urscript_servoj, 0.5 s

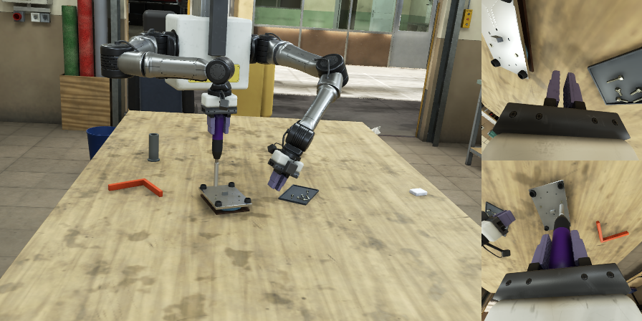R joints 88 34 -89 91 -91 91 -121, 573 -161 254, 0 1 -100, -4 -100 -1, 32. L joints 87 18 -124 76 -60 37 -145, 576 44 59, -1 -43 -90, 7 90 -43, 11. Torso joints 333. Base. Camera 1943 -690 633, -87 39 -31, 39 92 6
servoj([1.5445, 0.5901, -1.5459, 1.5813, -1.5890, 1.5809, -2.1141]) # right
rq_move(169) # right
servoj([1.5183, 0.3187, -2.1578, 1.3226, -1.0399, 0.6400, -2.5251]) # left
rq_move(225) # left
set_torso([0.333])
set_base([0.000, 0.000, 0.0000])

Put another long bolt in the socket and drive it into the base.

servoj([1.5529, 0.5893, -1.5419, 1.5794, -1.5839, 1.5884, -2.1151]) # right
rq_move(255) # right
servoj([1.5693, 0.3591, -2.1925, 1.4553, -1.5907, 0.7416, -2.5644]) # left
set_torso([0.330])
set_base([0.000, 0.000, -0.0002])
